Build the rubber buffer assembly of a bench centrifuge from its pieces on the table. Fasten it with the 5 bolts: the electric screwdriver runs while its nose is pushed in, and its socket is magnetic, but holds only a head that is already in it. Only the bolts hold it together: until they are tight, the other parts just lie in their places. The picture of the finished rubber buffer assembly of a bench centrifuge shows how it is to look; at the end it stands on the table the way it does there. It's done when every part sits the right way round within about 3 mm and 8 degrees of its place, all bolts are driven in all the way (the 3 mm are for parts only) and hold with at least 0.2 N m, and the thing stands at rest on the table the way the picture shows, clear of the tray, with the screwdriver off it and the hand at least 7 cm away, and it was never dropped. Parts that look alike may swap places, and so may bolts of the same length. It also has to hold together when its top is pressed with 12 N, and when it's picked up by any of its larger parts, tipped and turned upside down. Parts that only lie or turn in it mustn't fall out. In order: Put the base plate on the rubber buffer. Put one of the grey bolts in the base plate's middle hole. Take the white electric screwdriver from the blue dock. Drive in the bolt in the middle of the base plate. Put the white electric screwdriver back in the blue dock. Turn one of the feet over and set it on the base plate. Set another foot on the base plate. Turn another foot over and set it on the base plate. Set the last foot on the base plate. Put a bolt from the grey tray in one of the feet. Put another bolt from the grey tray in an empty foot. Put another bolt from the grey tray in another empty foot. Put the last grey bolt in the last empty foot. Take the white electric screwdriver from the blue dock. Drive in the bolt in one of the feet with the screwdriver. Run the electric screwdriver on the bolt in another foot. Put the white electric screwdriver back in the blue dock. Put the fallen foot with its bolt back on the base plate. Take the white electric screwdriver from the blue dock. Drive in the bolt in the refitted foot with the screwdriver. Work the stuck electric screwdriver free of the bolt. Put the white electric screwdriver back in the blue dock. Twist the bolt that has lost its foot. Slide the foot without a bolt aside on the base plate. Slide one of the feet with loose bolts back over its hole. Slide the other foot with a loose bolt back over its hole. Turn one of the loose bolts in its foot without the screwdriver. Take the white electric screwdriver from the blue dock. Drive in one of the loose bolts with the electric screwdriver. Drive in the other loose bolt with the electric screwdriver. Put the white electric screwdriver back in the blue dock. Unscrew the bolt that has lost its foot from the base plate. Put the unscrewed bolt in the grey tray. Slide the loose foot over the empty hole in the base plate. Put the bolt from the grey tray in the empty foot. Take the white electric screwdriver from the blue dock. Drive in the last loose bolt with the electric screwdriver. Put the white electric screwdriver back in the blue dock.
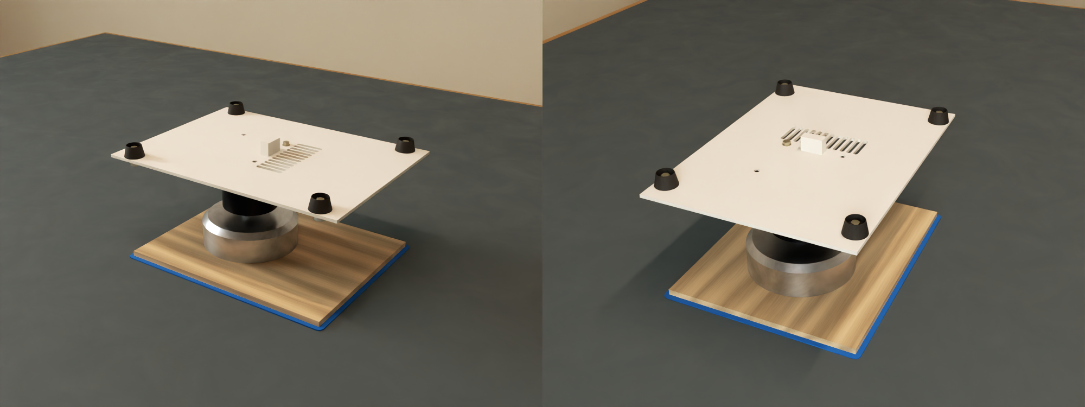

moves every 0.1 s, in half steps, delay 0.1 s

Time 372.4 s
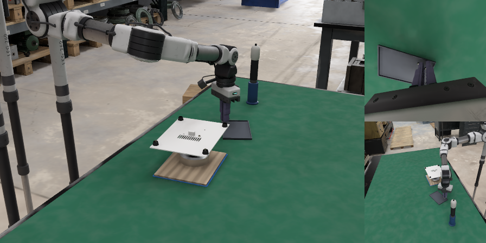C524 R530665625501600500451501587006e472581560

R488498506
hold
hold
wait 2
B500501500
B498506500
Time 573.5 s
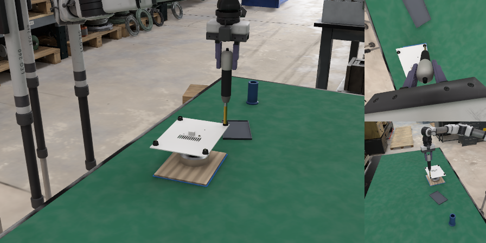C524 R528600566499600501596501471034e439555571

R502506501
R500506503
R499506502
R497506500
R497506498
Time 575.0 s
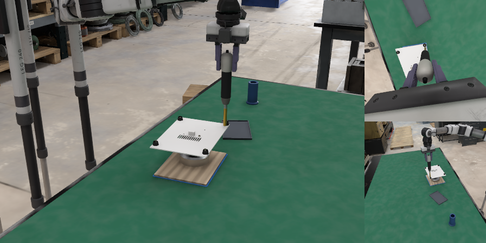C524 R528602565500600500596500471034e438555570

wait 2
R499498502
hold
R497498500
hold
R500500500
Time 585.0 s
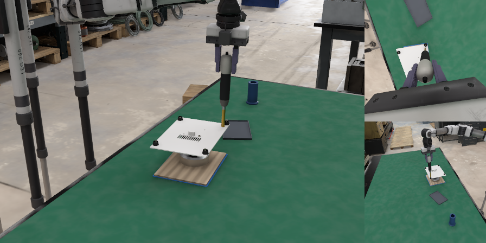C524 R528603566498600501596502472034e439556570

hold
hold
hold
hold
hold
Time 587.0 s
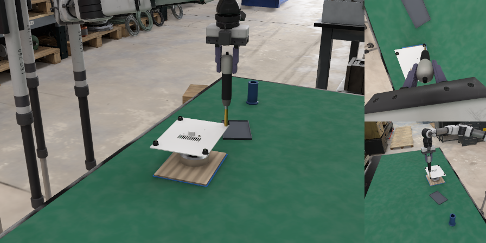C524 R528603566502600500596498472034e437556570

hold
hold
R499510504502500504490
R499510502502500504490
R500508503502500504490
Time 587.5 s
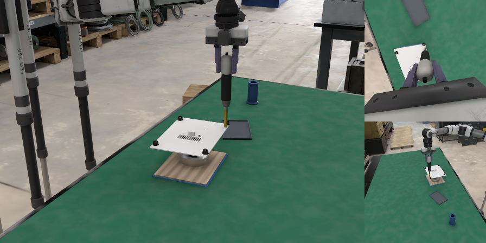C524 R528603565501600499596499471033e437556570

R499508502503500502490
hold
R500508500502500501490
R502510501503502500490
R504510501501502498490
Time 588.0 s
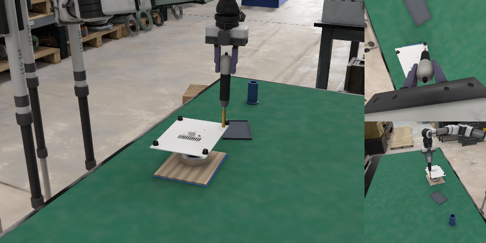C524 R527603566499600499596501472034e438556570

R504508501501500498490
hold
hold
hold
hold
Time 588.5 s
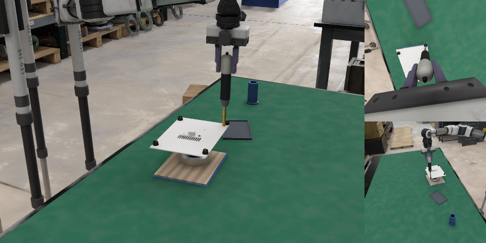C524 R528603566499600501596501472033e438556570

hold
R497510498499502504490
R497510500501502506490
R498510503502500504490
hold
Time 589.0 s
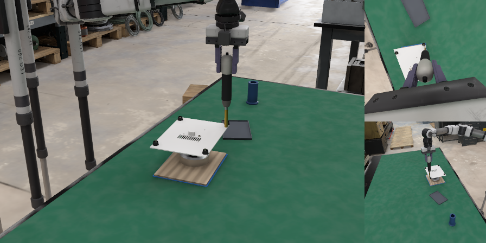C524 R528603565500600499596500471034e438556570

hold
R503510500501502498500
hold
hold
hold
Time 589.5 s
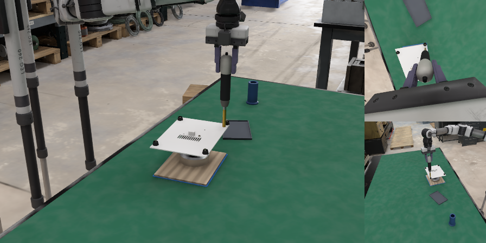C524 R527603566498600500596502472034e438556570

hold
hold
R504508498
R504504498
R503502500
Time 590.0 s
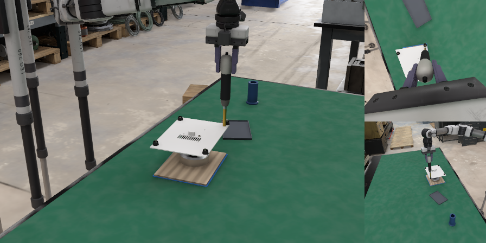C524 R528603566500600501596500471034e438556570

R500498497
R500498500
hold
hold
R500506500
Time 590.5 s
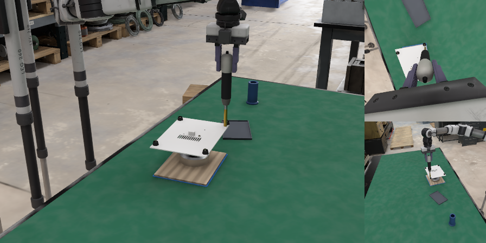C524 R528602566500600500596500471034e438555570

R500510500
R500512500
R500512500
hold
hold
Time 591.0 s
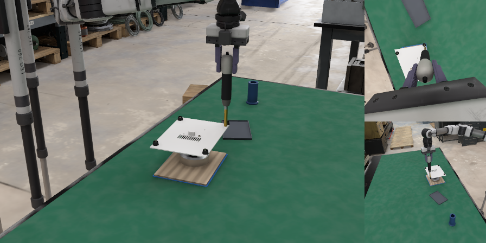C524 R528603566500600500596500471034e438556570

R500508500
hold
hold
hold
hold
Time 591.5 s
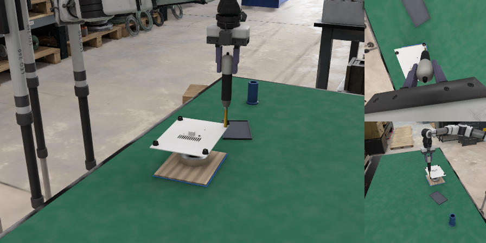C524 R528603566499600499596501471034e439556571

hold
hold
hold
R503510500
R501508498
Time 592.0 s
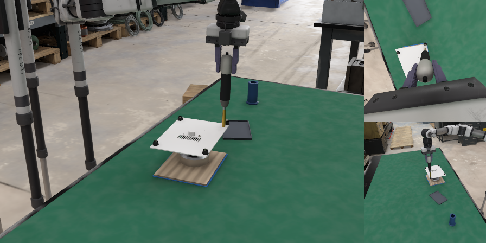C524 R528603566499600500596501471034e438556570

hold
hold
hold
hold
hold
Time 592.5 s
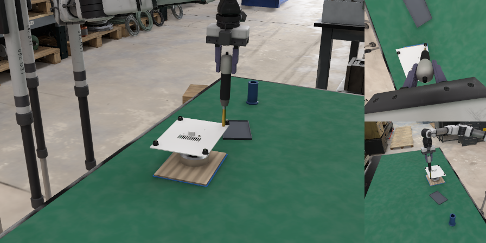C524 R528603566498600501596502471034e439556570

hold
hold
hold
R504506498
R504502498
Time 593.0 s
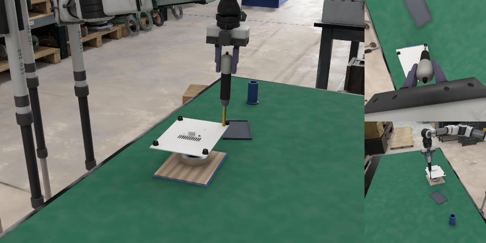C524 R528603566498600501596502472034e439556570

R501496496
R498480496
R498464496
R501446496
R499442494
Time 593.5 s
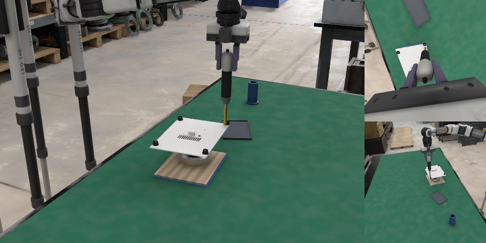C524 R528599565499600500596501471034e439553571

R499450494
R496466495
hold
R498494499
hold
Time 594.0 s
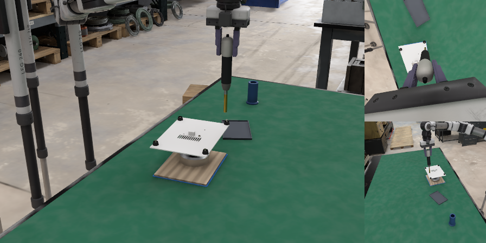C524 R528590564500600500596500471034e439549572

hold
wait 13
R499506502
R499518504
R501530506
R502534507
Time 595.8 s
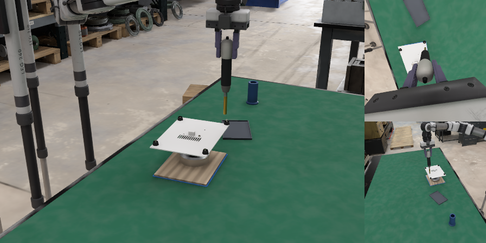C524 R528594565500600500596500471034e439551572

R500528503
R500516500
hold
R500500500
hold
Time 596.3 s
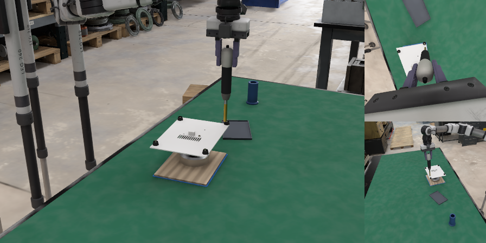C524 R528598565500600500596500471034e439553571

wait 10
R499500502
R500500503
R500502503
R500502503
R499502502
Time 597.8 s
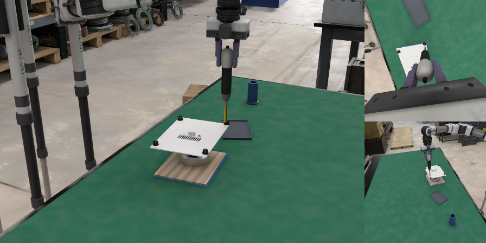C524 R528599566500600500596500471034e438554571

R500500500
R501500498
hold
R500500500
R500500500
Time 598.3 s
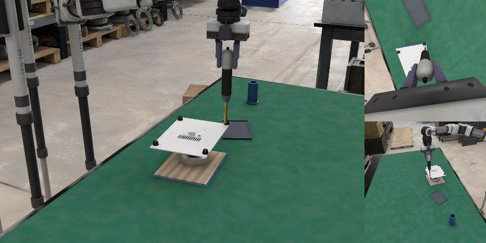C524 R528600566500600500596500471034e439554571

R500502500
R500504500
R500504500
hold
R500500500
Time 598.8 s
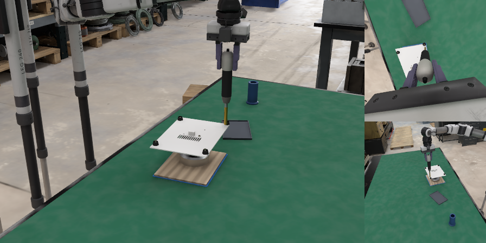C524 R528601565500600500596500471034e439554571

hold
hold
R501498498
R502498501
hold
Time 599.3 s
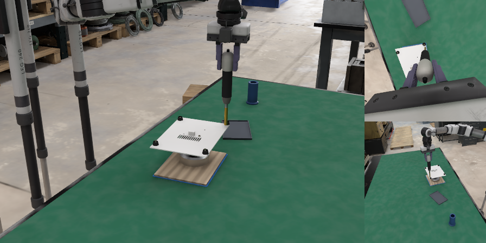C524 R529601565500600500596500471034e439555571

R499498504
R496498502
R494498501
R493498500
R496500499
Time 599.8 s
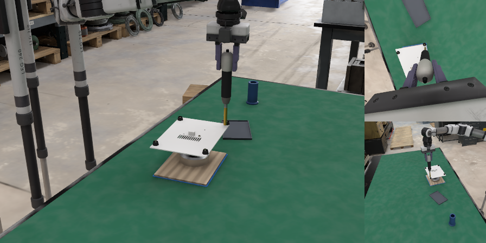C524 R528601566500600500596500471034e438555570

R500500497
hold
R504498498
R503498500
R503498500
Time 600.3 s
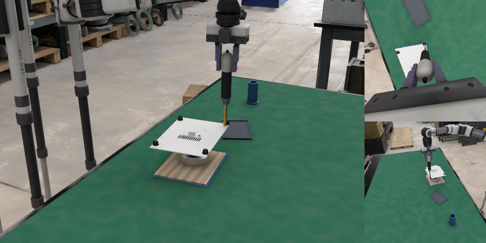C524 R528602565500600500596500471034e438555571

R502498501
R500498503
R498498503
R496498499
hold
R500500500
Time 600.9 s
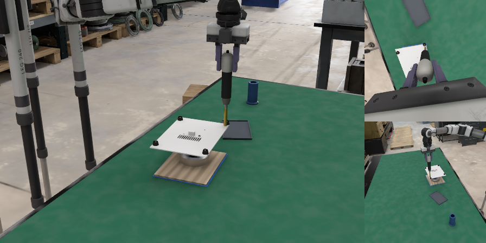C524 R528602565500600500596500471034e438555570

hold
R500498503
hold
R498498499
hold
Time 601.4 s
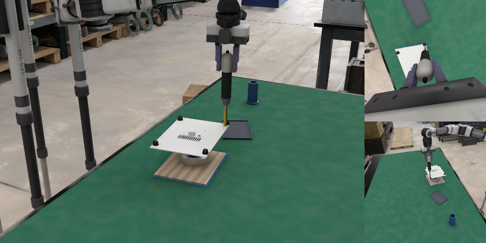C524 R528602566500600500596500471034e438555570

R498500499
R500500500
R500500500
R500500500
hold
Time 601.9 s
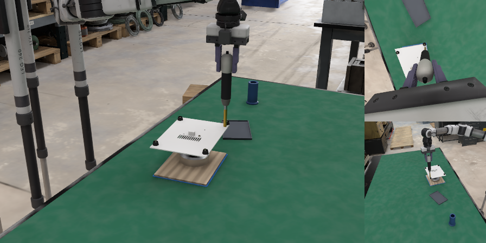C524 R528603565500600500596500471034e438555570

R502502501
hold
R502504501
hold
R499504502
R499506502
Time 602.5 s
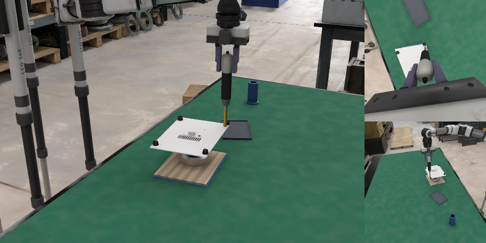C524 R528603565499600500596501471034e438555570

hold
hold
R502508501
hold
hold
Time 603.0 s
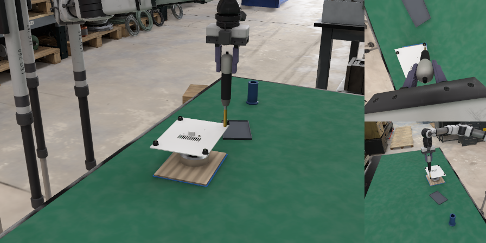C524 R528603566500600500596500471034e438555570

hold
R500508500
hold
hold
hold
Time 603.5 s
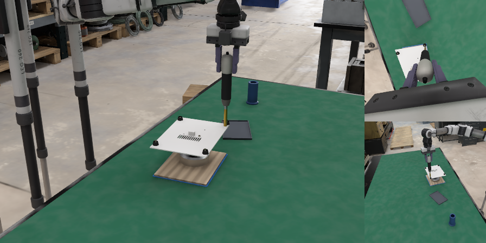C524 R528603566500600500596500471033e438556570

hold
R496508499500500503490
R498508503502500504490
R499506502502500504490
hold
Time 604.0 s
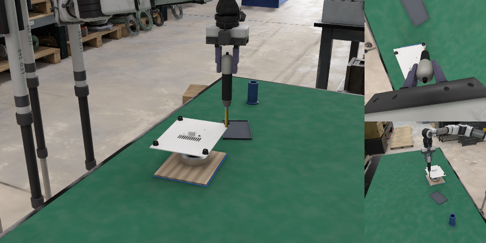C524 R528603565501600499596499471034e438555570

hold
hold
R499508502
hold
hold
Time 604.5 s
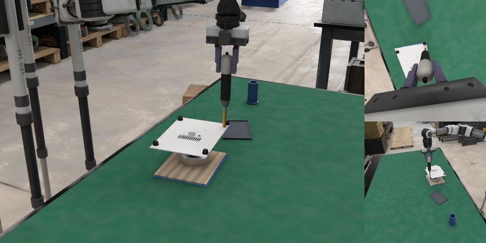C524 R528603566498600499596501471034e439555571

hold
hold
hold
hold
hold
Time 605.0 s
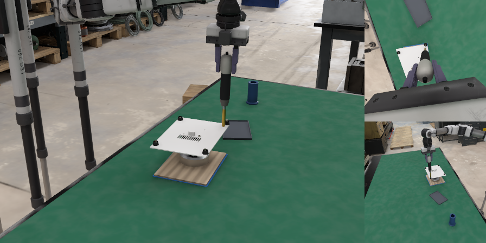C524 R528603566498600501596502471034e439556571

hold
hold
hold
hold
hold
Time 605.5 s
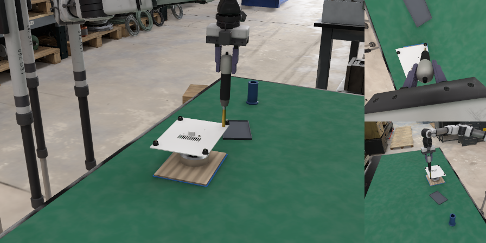C524 R528603566498600501596502472033e439556571

hold
hold
hold
hold
hold
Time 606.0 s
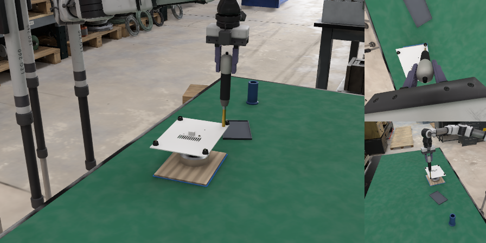C524 R528603566499600500596501472034e439556570

hold
hold
hold
R501506496
R504504495
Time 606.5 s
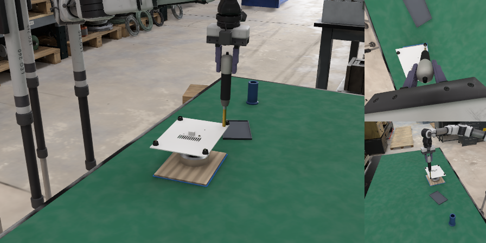C524 R528603566498600501596502472034e439556571

R504502495
R502502494
hold
R498508499
R498512499
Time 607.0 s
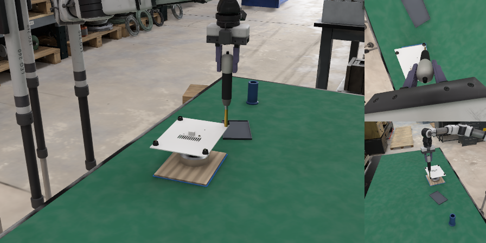C524 R528603566500600500596500471034e438555570

R498514499
R497514500
R498514503
hold
hold
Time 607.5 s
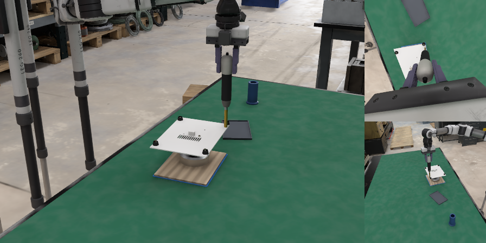C524 R528603566501600498596499471033e438556570

hold
hold
hold
R500514500
R499512502
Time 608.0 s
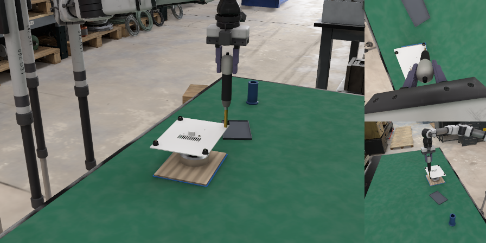C524 R528603566499600499596500471034e438556570

hold
hold
hold
hold
hold
